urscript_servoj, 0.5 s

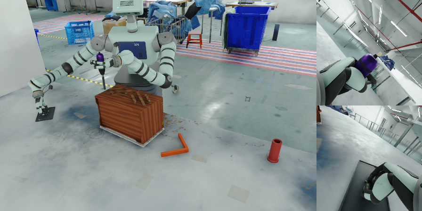R joints 17 55 9 78 101 -74 7, 510 -479 0, -3 34 -94, 100 8 0, 3, tips 15 28 90, 15 51 91, 5 36 62. L joints 63 13 -25 102 26 -55 135, 603 -94 365, 26 -96 9, -96 -26 5, 0, tips 11 -38 96, 17 -26 97, 5 -37 69. Torso joints 179. Base. Camera 1683 390 750, -86 -13 -49, -13 99 -4
servoj([0.2903, 0.9601, 0.1609, 1.3644, 1.7638, -1.2905, 0.1158]) # right
rq_move(244) # right
set_thumb([0.015, 0.028, 0.090]) # right
set_index([0.015, 0.051, 0.091]) # right
set_middle([0.005, 0.036, 0.062]) # right
servoj([1.1076, 0.2267, -0.4423, 1.7821, 0.4503, -0.9513, 2.3635]) # left
rq_move(255) # left
set_thumb([0.011, -0.038, 0.096]) # left
set_index([0.017, -0.026, 0.097]) # left
set_middle([0.005, -0.037, 0.069]) # left
set_torso([0.179])
set_base([0.000, 0.000, 0.0000])

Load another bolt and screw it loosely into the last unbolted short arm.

servoj([0.2882, 0.9553, 0.1600, 1.3623, 1.7595, -1.2865, 0.1126]) # right
rq_move(255) # right
set_thumb([0.016, 0.037, 0.086]) # right
set_index([0.017, 0.042, 0.087]) # right
set_middle([0.005, 0.036, 0.058]) # right
servoj([1.1120, 0.2279, -0.4421, 1.7834, 0.4560, -0.9599, 2.3641]) # left
set_thumb([0.025, -0.053, 0.090]) # left
set_index([0.020, -0.010, 0.084]) # left
set_middle([0.005, -0.036, 0.062]) # left
set_base([0.000, 0.000, 0.0002])
